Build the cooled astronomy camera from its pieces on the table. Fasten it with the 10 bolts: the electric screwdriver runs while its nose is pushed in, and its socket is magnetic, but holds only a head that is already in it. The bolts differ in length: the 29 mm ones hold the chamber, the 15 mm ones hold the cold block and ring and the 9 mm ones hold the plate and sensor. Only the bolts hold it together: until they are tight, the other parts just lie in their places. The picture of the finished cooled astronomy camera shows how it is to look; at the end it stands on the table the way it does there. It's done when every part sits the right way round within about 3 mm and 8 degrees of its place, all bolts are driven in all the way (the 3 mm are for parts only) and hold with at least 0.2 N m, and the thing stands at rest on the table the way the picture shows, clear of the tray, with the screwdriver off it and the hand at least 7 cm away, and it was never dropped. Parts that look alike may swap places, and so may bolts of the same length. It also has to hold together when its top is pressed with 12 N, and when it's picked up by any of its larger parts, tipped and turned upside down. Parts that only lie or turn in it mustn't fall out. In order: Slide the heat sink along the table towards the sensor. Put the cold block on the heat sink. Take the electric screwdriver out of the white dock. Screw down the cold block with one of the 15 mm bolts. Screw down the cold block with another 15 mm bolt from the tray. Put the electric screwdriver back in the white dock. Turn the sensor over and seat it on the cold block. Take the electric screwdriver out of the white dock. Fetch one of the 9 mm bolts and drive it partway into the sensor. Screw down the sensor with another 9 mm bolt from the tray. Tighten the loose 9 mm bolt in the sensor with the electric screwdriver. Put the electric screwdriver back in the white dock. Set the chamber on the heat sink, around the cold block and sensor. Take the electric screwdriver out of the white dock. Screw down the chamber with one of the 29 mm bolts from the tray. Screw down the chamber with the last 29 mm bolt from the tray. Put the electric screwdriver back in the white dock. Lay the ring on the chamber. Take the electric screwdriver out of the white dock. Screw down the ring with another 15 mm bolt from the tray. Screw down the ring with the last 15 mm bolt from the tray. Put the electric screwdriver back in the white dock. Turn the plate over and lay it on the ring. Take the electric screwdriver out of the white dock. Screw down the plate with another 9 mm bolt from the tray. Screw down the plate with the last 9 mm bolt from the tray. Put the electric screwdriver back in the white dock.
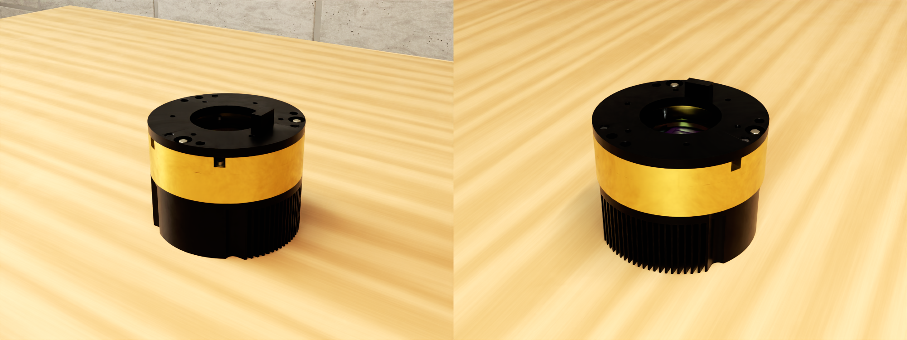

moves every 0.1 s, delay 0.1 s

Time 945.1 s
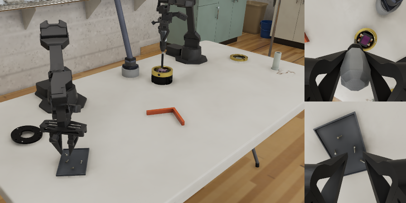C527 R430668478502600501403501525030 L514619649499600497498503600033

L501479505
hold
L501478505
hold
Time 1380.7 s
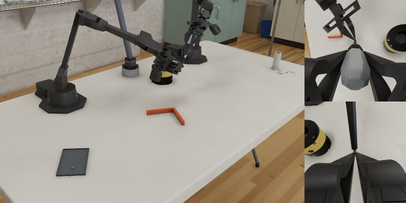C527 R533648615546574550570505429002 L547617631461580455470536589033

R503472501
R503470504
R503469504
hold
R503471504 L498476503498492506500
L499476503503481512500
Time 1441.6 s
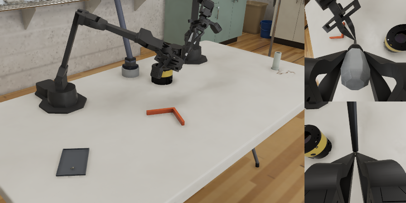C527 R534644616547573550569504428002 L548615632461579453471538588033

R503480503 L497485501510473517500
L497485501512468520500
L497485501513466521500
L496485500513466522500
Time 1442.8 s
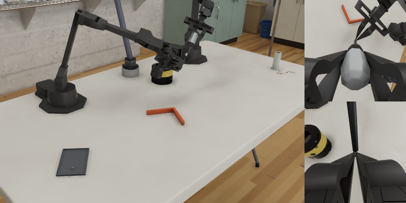C527 R534644616547573549569504428002 L548615632462579453408467519033

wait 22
R504482503
R506486501
R507488500 L496486501494506498500
L496486500489516492500
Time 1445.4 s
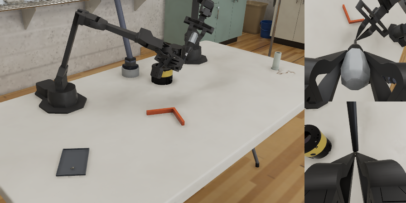C527 R534644616547573549570504428002 L548614632462580453408466518033

L496485501484526485500
L496485501481532482500
L496485501480534480500
R505488500 L496485501479535480500
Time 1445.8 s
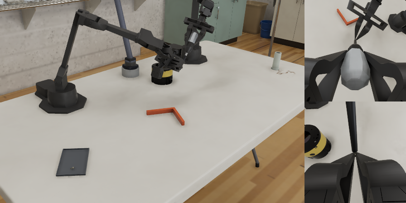C527 R535644616547573550570504429002 L548614632462579453411482542033

L496485502479535480500
L496486502479535480500
L497486502479535480500
L497486503479535480500
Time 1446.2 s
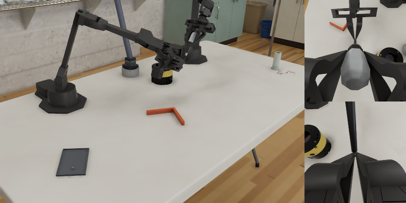C527 R535644616547573550570504429002 L548614632462579453434512574033

L498486503482529483500
L498486503487519489500
hold
hold
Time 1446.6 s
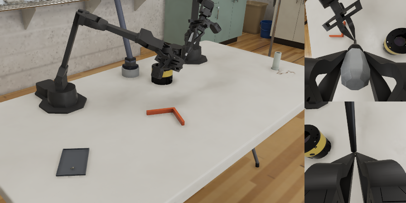C527 R535644616547573550570504429002 L548615632461579453467536587033

hold
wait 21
R504486502
R502478503
R499470504 L497485503497499502500
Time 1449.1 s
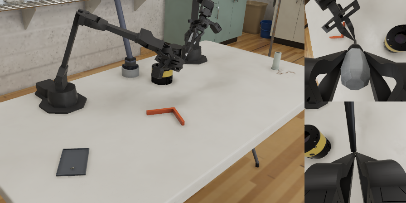C527 R535644616547573550570504428002 L548615632461579453470537588033

R499468504 L497485502501490507500
L497486502507479514500
L496486502511470519500
L496486501513467521500
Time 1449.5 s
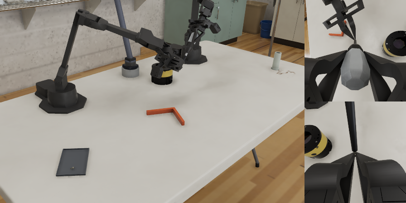C527 R534644616545574550569506428002 L548615632461579453455529585033

L496485501513466522500
L496485501513466522500
L496485501514466522500
L496485501514466522500
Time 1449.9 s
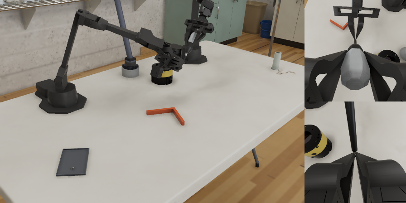C527 R534644616545574549569506428002 L547615632461579453422499563033

L497485501514466522500
L497485500513467520500
L497485500508477515500
hold
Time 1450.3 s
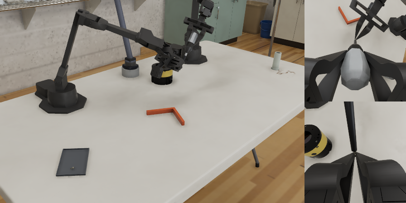C527 R534644616545574549569506428002 L547615632461580453408471526033

L497485500498496503500
hold
hold
hold
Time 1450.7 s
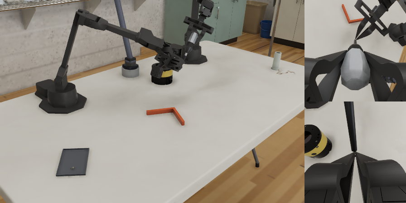C527 R534644616545574549569505428002 L547615632462580453408466519033

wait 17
R502470504
hold
hold
hold
R502471504
R503473505
R504476506 L497486500495503499500
L497486500490513493500
L497486500485524486500
L497486500481531482500
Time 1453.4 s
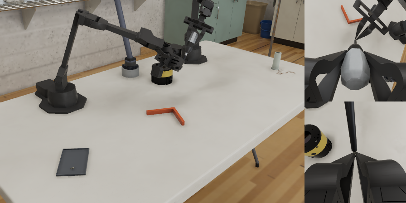C527 R534644616545574549570505428002 L547614632462579453408471526033

L496485500480534480500
L496486500479535480500
L497486500479535480500
L497486501479535480500
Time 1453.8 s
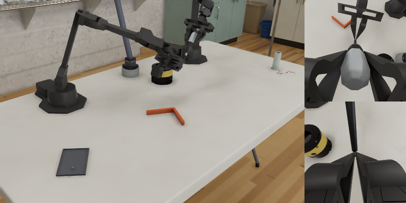C527 R534644616545574549570505428002 L547614632462579453422499562033

L497486501479534480500
L497486501479534480500
L497486502481531482500
L497486502486522488500
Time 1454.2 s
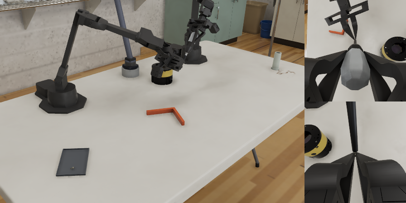C527 R534644616546574549570505428002 L548614632462579453455529584033

hold
hold
hold
hold
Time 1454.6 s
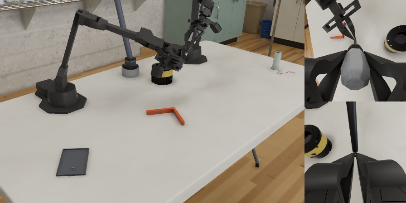C527 R534644616546574549570505428002 L548614632461579453470538588033

hold
hold
hold
hold
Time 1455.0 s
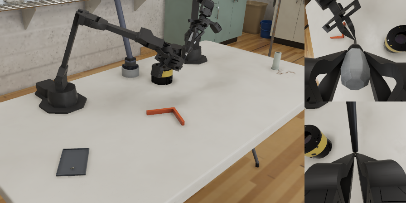C527 R534644616546574549570505428002 L548614632461579453470538588033

hold
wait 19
R503476503
R504475503 L497487502497499502500
L497487502502490507500
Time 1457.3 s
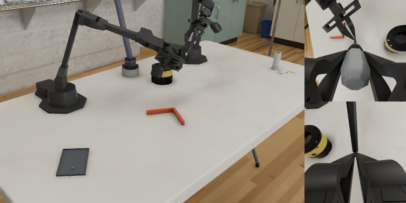C527 R534644616546574549570505428002 L548614632461579453470538588033

R504475502 L496487501508479514500
L496487501512470519500
L495487501513467521500
L496487501514466521500
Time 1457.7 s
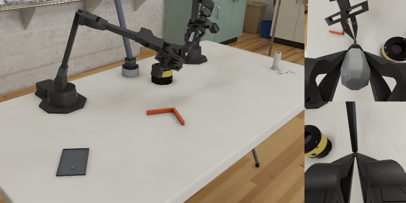C527 R534644616546574549570505428002 L548614632461579453445522581033

L496487500514466521500
L496487500514466522500
L496487500514467522500
L496487500514467522500
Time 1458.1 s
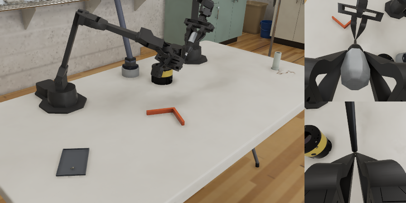C527 R534644616546574549569505428002 L548614632462579453416492554033

L496487500513468521500
L496488500508477515500
L497488500503487509500
hold
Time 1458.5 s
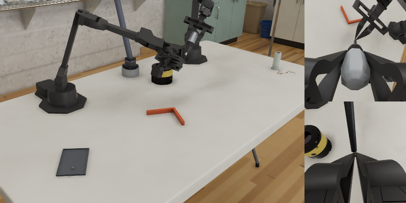C527 R534643616546574549569505428002 L547614632461579453408468521033

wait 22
L496488500
R502483502500500496500
R500494498499500498500
R502499493498499499500
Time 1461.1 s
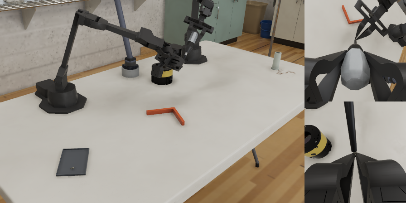C527 R534643616546574549570505428002 L547614632461579452408466519033

R508497488 L497488500
R512496485498499498500
R515494486
R512493489
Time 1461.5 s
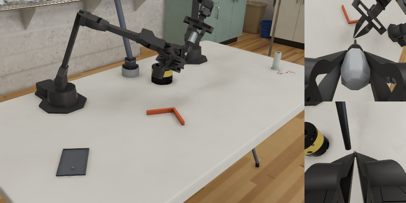C527 R536645613545575548570503429002 L547614632461579453408466519033

hold
hold
R504492498
hold
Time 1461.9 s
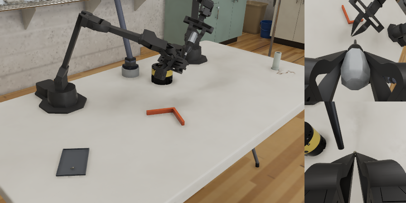C527 R538645611545575548570503429002 L547614632461579453408466519033

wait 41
R500487502
R496479507501501496500
R492476511
R488475516
